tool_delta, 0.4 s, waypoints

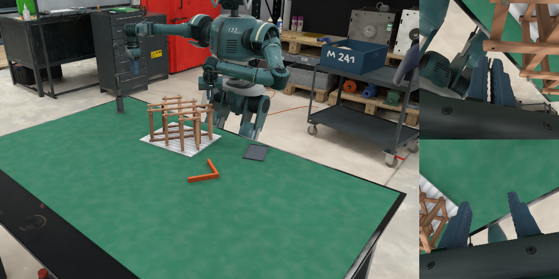R -394 541 1908, -1 100 0, -49 0 87, 46. L 7 608 1690, 0 88 48, -100 1 -2, 6. Base. Camera 821, 0 44 90, 100 -1 0

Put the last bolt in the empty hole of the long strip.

R500500500 L502503506500500500494 B500500500
